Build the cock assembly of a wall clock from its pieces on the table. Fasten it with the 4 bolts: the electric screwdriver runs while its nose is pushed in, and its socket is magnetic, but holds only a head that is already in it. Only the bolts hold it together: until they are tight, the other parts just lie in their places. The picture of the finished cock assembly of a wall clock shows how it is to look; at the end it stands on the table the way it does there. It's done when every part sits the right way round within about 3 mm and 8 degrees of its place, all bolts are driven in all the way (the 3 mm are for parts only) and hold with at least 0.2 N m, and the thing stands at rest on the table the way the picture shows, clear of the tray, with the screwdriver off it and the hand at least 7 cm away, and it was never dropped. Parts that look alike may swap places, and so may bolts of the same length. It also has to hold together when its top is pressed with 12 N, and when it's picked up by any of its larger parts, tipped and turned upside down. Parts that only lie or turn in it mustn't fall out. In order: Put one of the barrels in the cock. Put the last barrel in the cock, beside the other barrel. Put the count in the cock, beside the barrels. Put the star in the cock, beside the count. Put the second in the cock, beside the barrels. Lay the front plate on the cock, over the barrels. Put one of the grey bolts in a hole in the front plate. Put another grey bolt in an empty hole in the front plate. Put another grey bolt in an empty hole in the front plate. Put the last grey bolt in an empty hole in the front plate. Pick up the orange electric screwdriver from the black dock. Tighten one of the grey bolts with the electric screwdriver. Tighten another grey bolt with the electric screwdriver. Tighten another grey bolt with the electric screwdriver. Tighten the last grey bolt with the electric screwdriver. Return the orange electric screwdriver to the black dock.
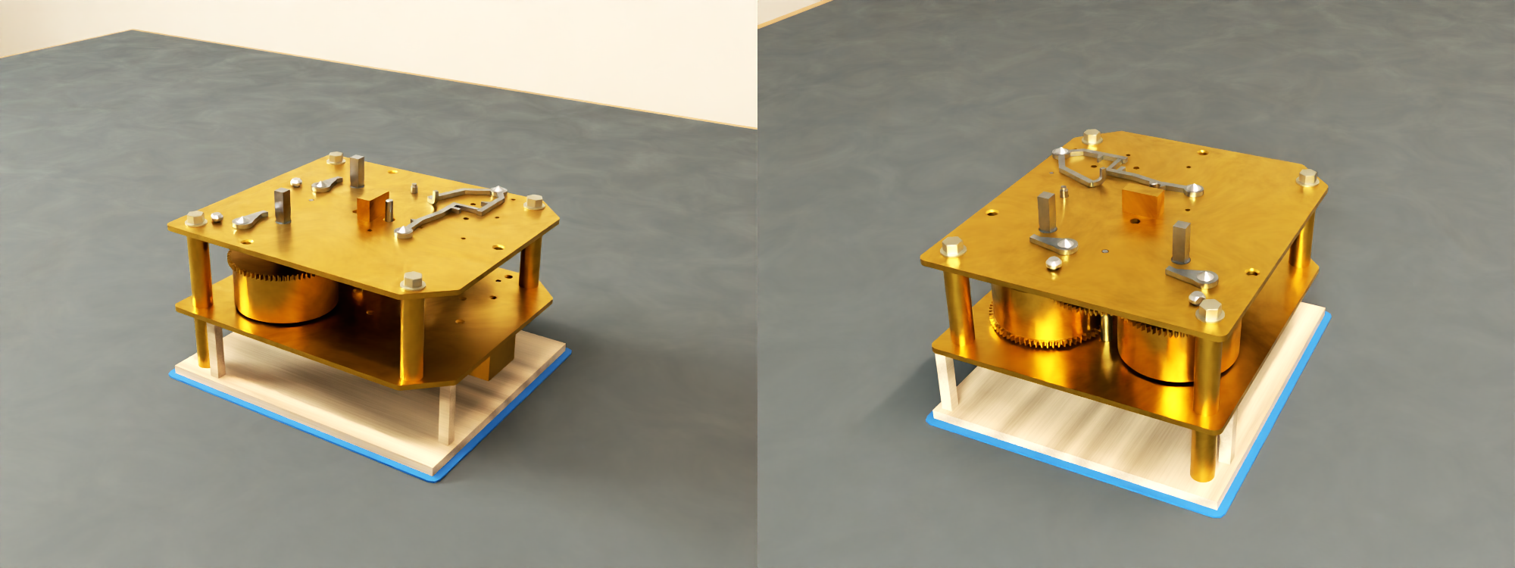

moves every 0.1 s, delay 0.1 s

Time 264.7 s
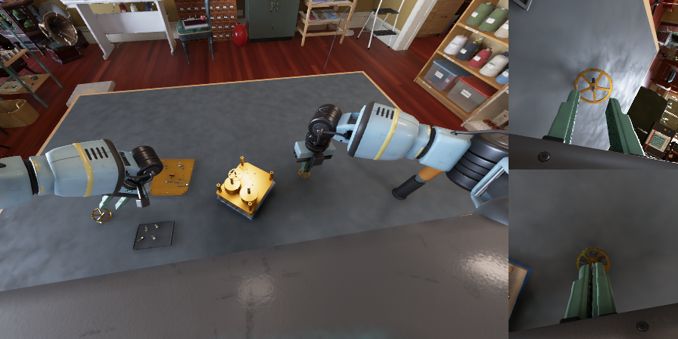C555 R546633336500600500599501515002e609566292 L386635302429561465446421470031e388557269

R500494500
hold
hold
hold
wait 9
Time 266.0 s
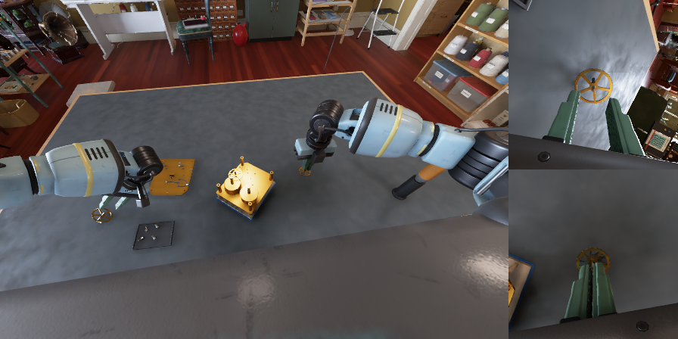C555 R547631336500600500599500515002e609565292 L386635302429561465446421470031e388557269

hold
hold
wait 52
R497497500500497500500
R492492500500494500500
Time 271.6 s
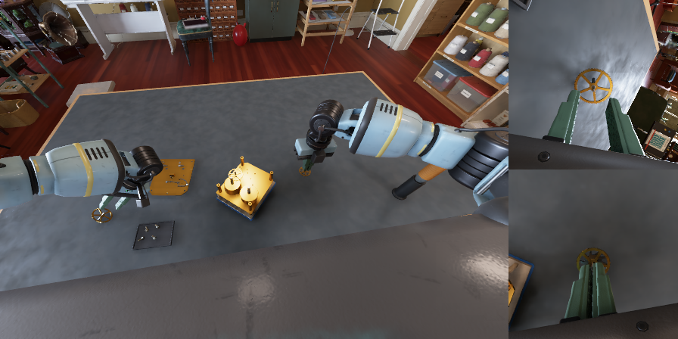C555 R546631336500600500599500515002e609565292 L386635302429561465446421470031e388557269

R481483501500488500500
R471476502499481500500
R465471504499477500500
R463470504499475500500
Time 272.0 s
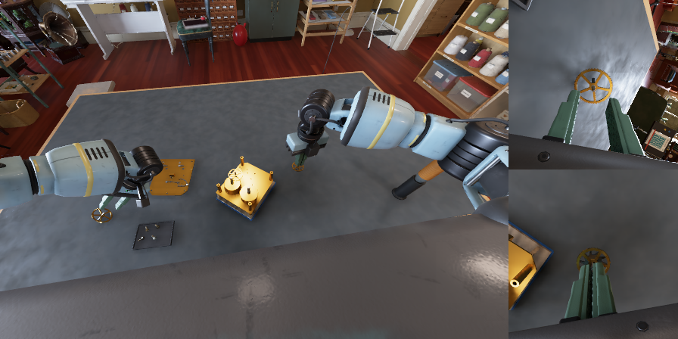C555 R537623337500600499593501536002e604562296 L386635302429561465446421470031e388557269

R460474504499473500500
R457479503499471500500
R455485503499470500500
R454490504499469501500
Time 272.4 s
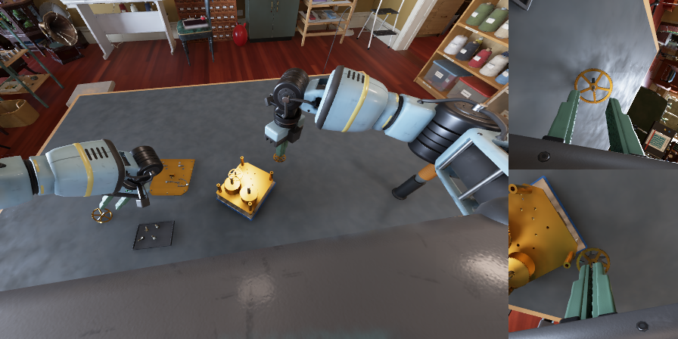C555 R519613338500600497570502571002e590558303 L386635302429561465446421470031e388557269

R453494504499468501500
R453497504500468501500
R453498504500469501500
R454498503499469501500
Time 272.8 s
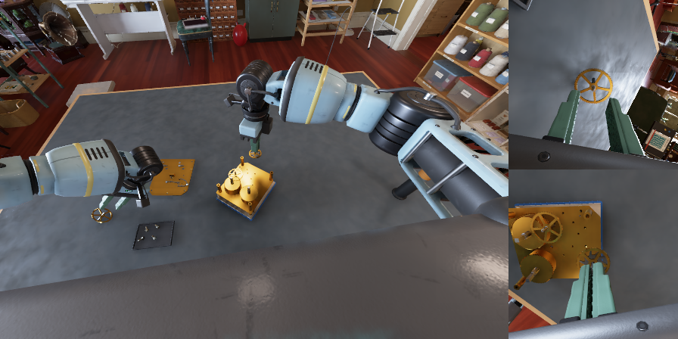C555 R499610340501600496530503595002e571556308 L386635302429561465446421470031e388557269

R457500502499471501500
R462503502500474501500
R474511502500481501500
R487519501500490501500
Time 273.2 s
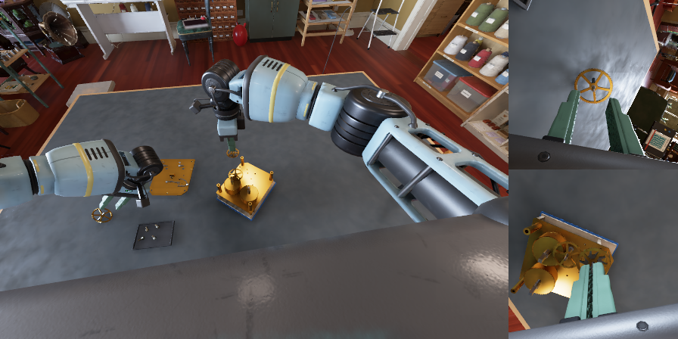C555 R482611341501600495490505599002e551554307 L386635302429561465446421470031e388557269

R496526500500496501500
R499528500
R500525499
R502521498
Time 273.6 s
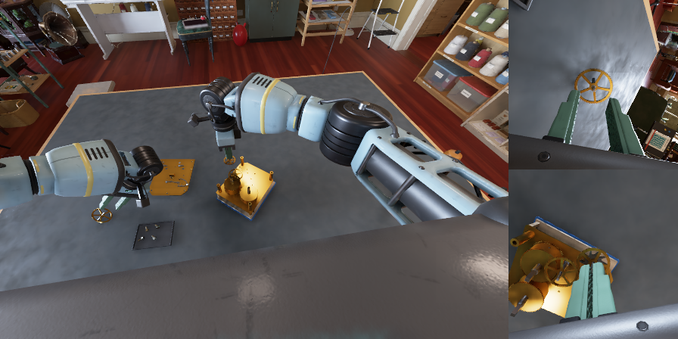C555 R480622341501600495484505598002e546559305 L386635301429561465446421470031e388557269

R503514496
R504506495
R505502495
R506501494
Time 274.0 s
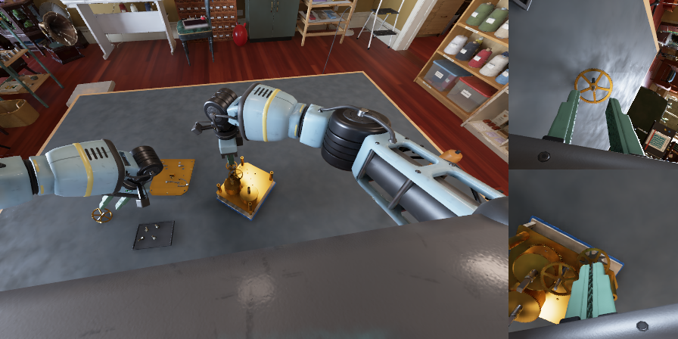C555 R481627339501600495484505599002e547562305 L386635302429561465446421470031e388557269

R505501494
R505500494
R504500495
R503500497
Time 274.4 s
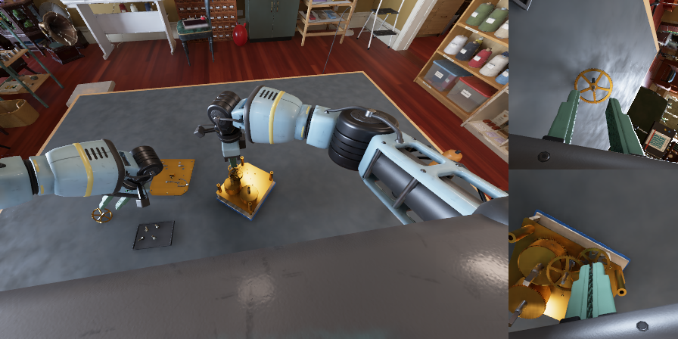C555 R483627337501600495484505599002e551563305 L386635302429561465446421470031e388557269

hold
hold
R500500500
hold
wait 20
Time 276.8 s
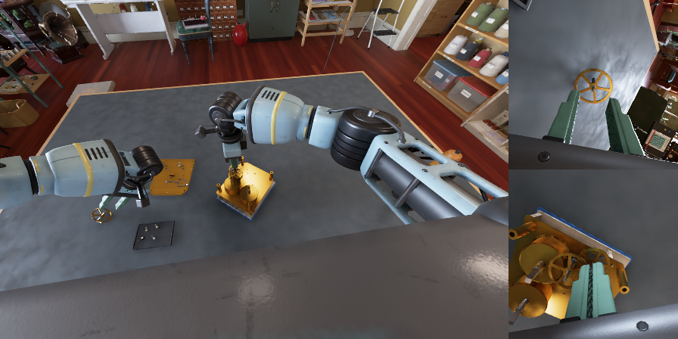C555 R484627336501600495484505599002e552563305 L386635302429561465446421470031e388557269

hold
hold
hold
hold
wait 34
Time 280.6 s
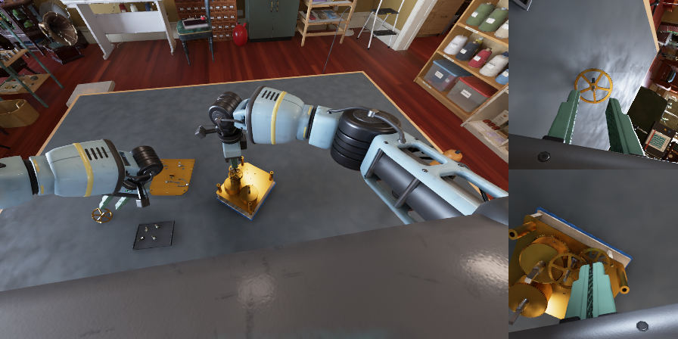C555 R484627336501600495484505599002e552563305 L386635302429561465446421470031e388557269

hold
hold
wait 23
R501500499499502499500
R501500498499504499500
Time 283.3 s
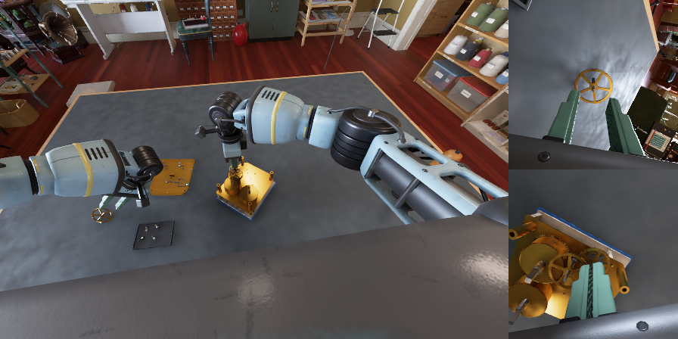C555 R484627336501600495484505599002e552563305 L386635302429561465446421470031e388557269

hold
R501500499
hold
R500500500
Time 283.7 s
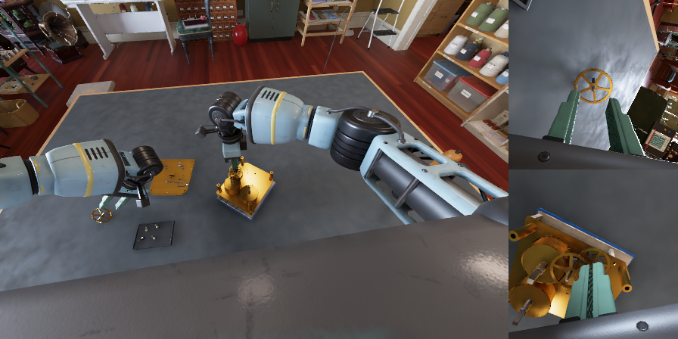C555 R484627336501600494487506599002e552563305 L386635302429561465446421470031e388557269

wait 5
R499500500
hold
hold
hold
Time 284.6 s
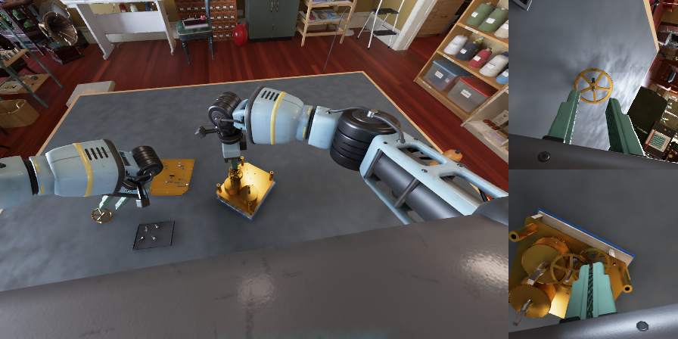C555 R484627336501600494487506599002e552563305 L386635302429561465446421470031e388557269

hold
hold
hold
hold
hold
hold
R501501500
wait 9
R500502500500501500500
R499503500
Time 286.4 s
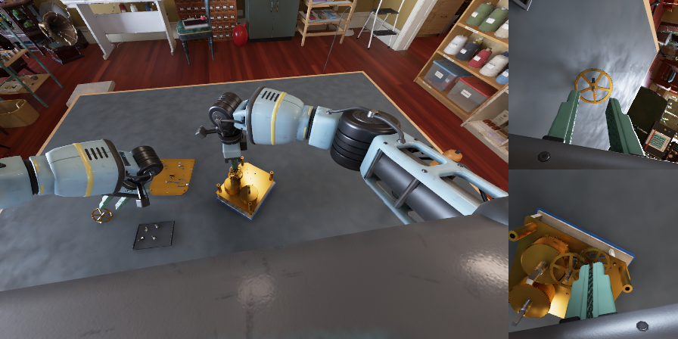C555 R484628336501600494487506599002e552563305 L386635302429561465446421470031e388557269

R500503500501500500500
R501501499502500500500
hold
R500500500501500500500 L500500500
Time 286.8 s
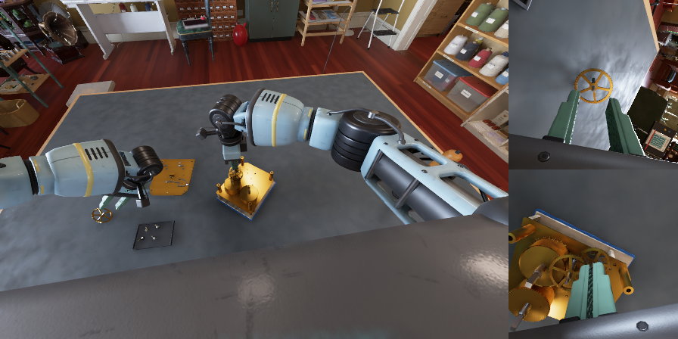C555 R484629336501600496488504599002e553563305 L386635301429561465446421470031e388557269

R500500500
hold
hold
hold
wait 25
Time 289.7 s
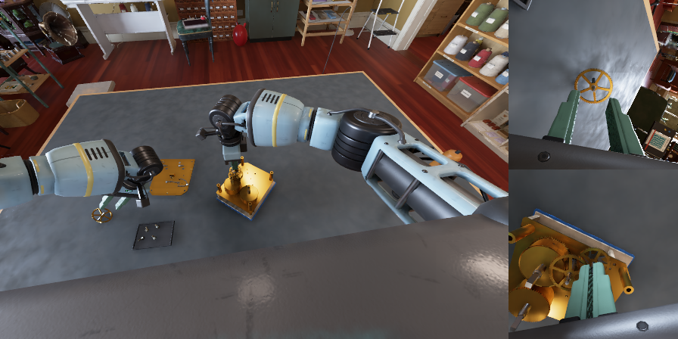C555 R484629336501600497488503599002e553563305 L386635302429561465446421470031e388557269

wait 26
R500500500500500500515
R500500500500500500511
hold
hold
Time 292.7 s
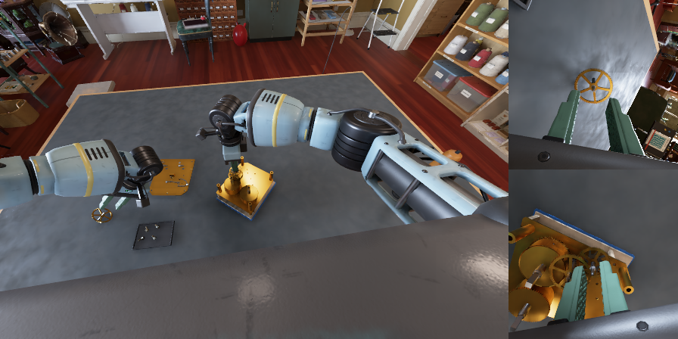C555 R484629336501600497488503599013e553563305 L386635302429561465446421470031e388557269

hold
R500498500
R500495500
R500489500
R501483500
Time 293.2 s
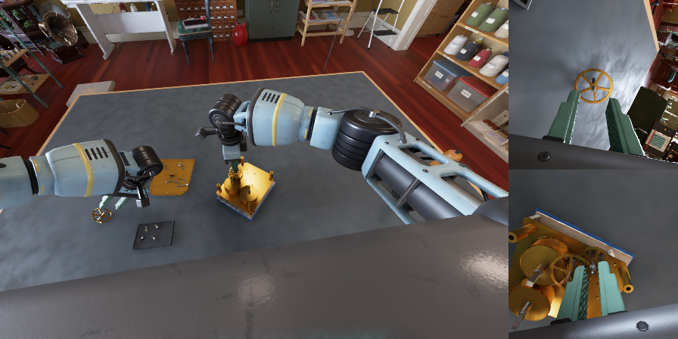C555 R484628336501600497488503599013e553563305 L386635302429561465446421470031e388557269

R501480501
R500481501
R499486500
R500491500
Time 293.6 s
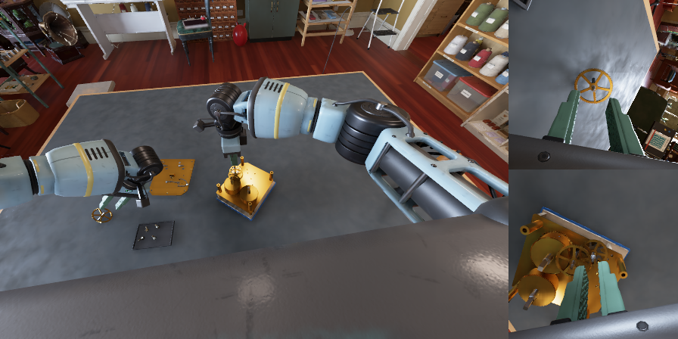C555 R484620336501600497488503599013e554559306 L386635302429561465446421470031e388557269

R500496500
hold
R500500500
hold
hold
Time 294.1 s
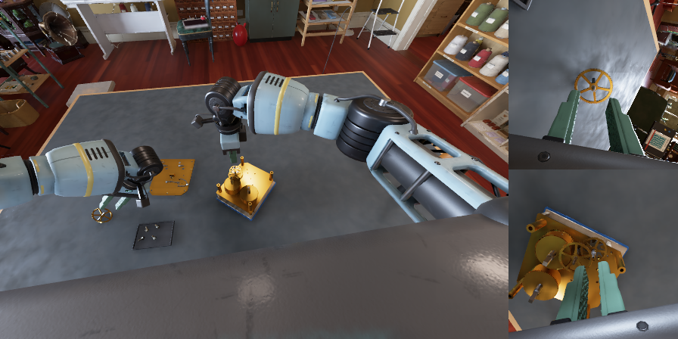C555 R484617336501600497488503599013e554558307 L386635302429561465446421470031e388557269

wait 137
L500500500500500501496
L498502499
L494506498500500500490
L489509495
